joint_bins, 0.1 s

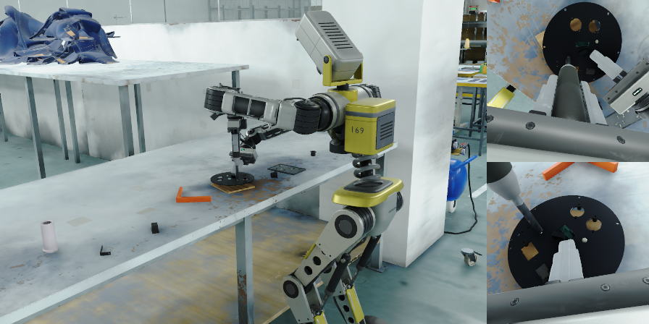R joints 72 16 -98 51 -35 56 -93, 522 33 43, -14 81 -57, 98 17 0, 0. L joints 101 24 -101 89 -79 83 95, 469 75 167, -1 -1 -100, 53 -85 1, 31. Torso joints 362. Base. Camera -802 1516 649, 63 -73 -27, -76 -64 -3

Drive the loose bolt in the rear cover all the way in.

128 128 128 128 128 128 128 0 128 128 128 128 128 128 128 0 128 128 128 128
